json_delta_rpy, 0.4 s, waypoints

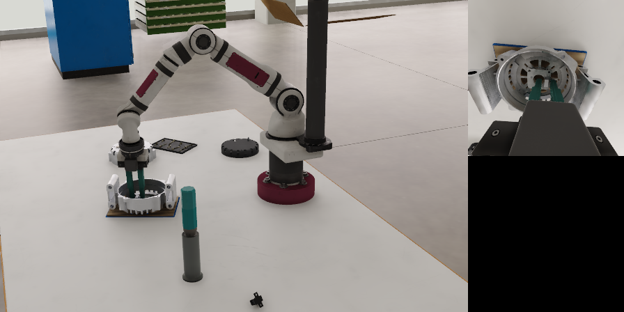R 429 -81 800, -4 -11 -99, 92 -40 1, 18. Camera 748 1583 1561, -32 -87 -36, -93 36 -2

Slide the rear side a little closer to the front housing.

{"arm": {"position": {"x": 0.9, "y": 2.7, "z": 12.6}}}
